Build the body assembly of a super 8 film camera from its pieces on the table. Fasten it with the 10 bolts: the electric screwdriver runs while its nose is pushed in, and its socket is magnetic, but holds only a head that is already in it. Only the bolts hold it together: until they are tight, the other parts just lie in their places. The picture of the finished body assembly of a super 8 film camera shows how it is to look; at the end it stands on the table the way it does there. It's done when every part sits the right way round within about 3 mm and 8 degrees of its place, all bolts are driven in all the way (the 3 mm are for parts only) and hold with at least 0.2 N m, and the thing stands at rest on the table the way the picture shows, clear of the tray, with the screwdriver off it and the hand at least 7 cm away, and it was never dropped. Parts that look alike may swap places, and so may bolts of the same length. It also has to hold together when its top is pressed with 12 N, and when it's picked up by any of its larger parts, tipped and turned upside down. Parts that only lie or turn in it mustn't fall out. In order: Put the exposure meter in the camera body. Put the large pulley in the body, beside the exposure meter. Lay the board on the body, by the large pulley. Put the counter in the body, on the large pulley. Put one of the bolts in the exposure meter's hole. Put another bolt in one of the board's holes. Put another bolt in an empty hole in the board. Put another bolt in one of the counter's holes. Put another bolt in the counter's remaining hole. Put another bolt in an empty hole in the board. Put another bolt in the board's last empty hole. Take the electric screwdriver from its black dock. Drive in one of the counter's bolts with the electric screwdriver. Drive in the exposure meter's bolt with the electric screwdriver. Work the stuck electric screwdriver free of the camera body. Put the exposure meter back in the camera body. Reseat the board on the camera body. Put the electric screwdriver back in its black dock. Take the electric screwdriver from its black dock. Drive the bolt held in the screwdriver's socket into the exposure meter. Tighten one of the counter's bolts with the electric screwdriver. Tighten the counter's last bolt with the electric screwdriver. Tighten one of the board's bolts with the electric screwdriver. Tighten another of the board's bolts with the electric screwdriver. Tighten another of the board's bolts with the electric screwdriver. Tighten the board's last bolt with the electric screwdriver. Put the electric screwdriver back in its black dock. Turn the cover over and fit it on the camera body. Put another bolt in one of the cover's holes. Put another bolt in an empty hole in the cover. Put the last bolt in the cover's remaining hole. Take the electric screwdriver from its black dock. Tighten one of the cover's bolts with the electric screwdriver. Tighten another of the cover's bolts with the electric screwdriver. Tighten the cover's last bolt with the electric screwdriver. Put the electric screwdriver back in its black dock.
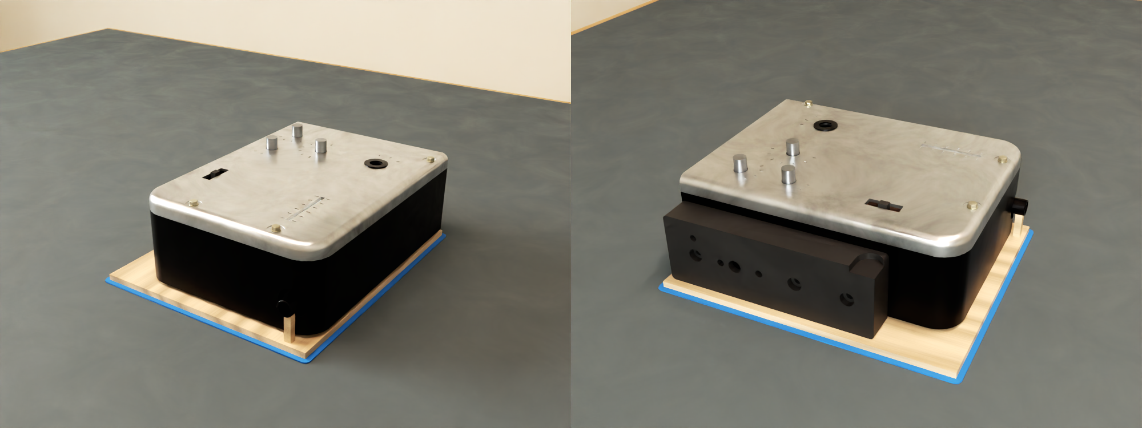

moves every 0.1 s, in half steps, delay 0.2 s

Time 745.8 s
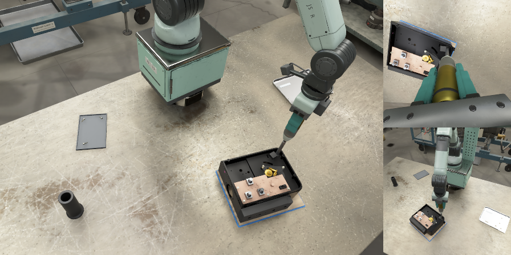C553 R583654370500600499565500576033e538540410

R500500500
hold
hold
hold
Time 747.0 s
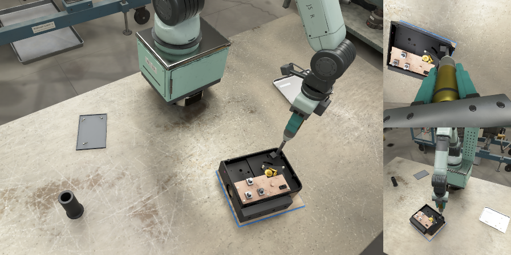C553 R583654370500600499564500576033e538540410

hold
hold
hold
hold
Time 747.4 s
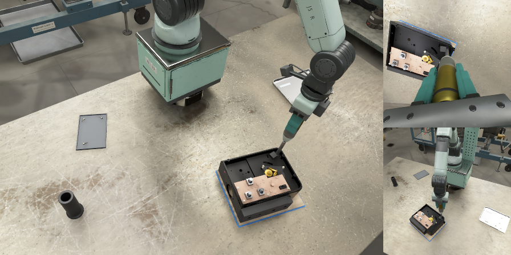C553 R583655370500600500564500576033e538540409

hold
R498508501
hold
hold
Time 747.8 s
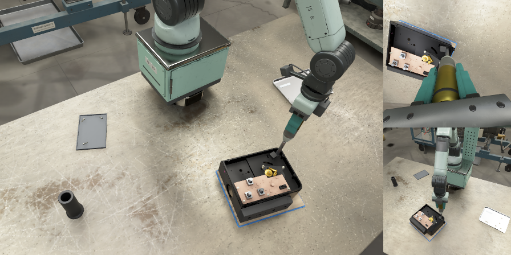C553 R583655370500600500564500576033e538540409

hold
hold
R500508500
hold
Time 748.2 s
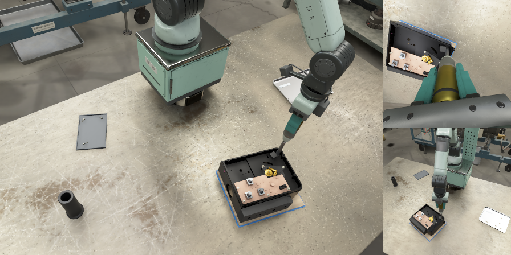C553 R583655370500600499564500576033e538540409

hold
hold
hold
hold
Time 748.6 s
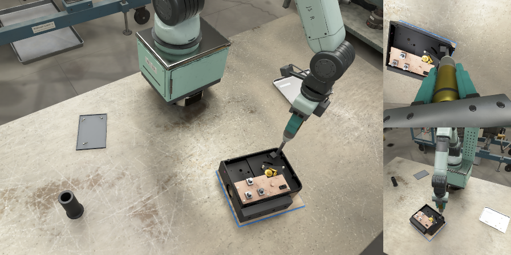C553 R583655370500600499564500576033e538540409

hold
R498510501
hold
hold
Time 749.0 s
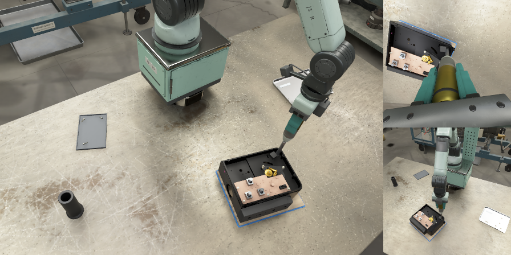C553 R583655370500600500564500576033e538540409

hold
hold
hold
hold
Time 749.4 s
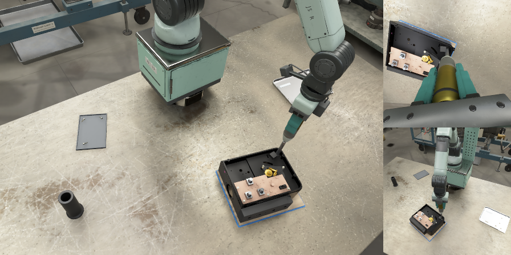C553 R583655370500600499564500576033e538540409

hold
R498512501
hold
R500498500
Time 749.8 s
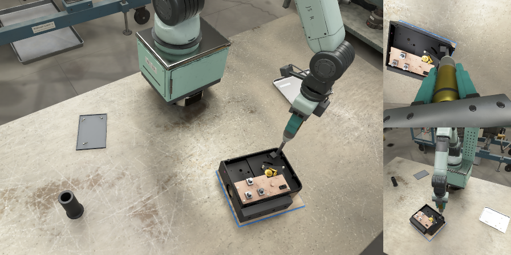C553 R583655370500600499564500576033e538540409

hold
hold
hold
hold
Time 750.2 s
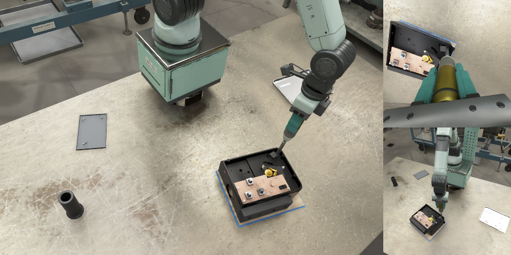C553 R583654370500600500564500576033e538540410

hold
hold
R500502500
R500498500
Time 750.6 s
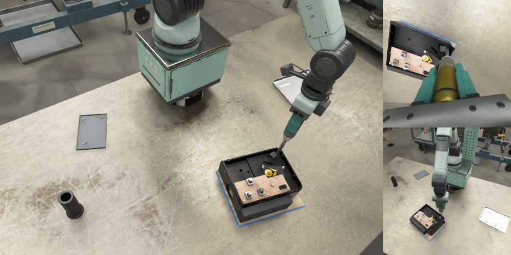C553 R583654370500600499564500576033e538540410

R500498500
hold
R500500500
hold
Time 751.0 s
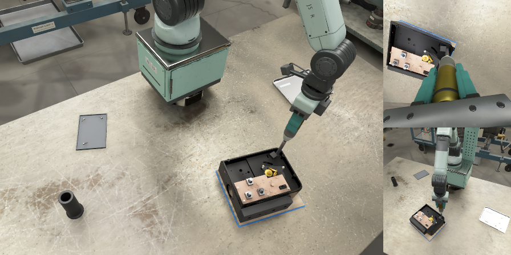C553 R583654370500600499564500576033e538540410

hold
hold
hold
hold
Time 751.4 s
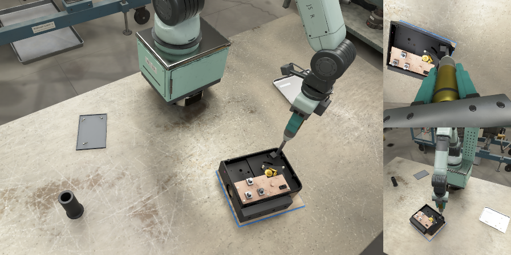C553 R583654370500600500564500576033e538540410

hold
hold
R500502500
R500506500
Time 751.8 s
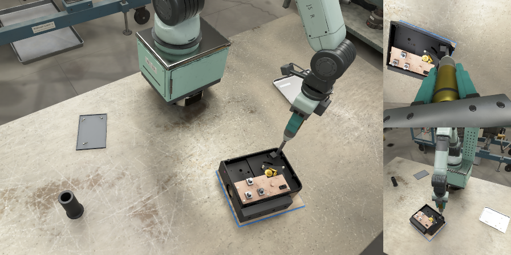C553 R583654370500600500565500576033e538540410

R500508500
R500510500
hold
hold
